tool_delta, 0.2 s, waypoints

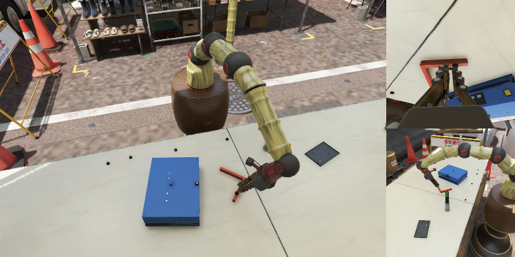R 179 898 541, -39 89 24, -52 0 -86, 6. Base. Camera 961, -3 70 71, 100 4 0

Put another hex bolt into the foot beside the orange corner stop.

R507512502500516500498 B500500500
